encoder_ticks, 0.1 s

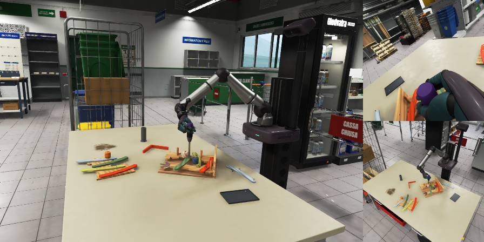R joints 27 52 10 78 58 78 -56, 574 18 196, -44 74 -50, 87 49 -3, 1, tips 15 40 122, 23 55 124, 6 56 124, -10 43 56, -22 42 51. Torso joints 643. Base. Camera 1203 1310 573, -38 -90 -22, -92 39 3
2360,2644,2159,2930,2706,2933,1414,1,15,40,122,23,55,124,6,56,124,-10,43,56,-22,42,51,643,0,0,2048

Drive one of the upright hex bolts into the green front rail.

2361,2648,2158,2930,2706,2933,1413,0,15,56,116,22,47,121,5,47,119,-11,42,56,-21,41,52,643,0,0,2048
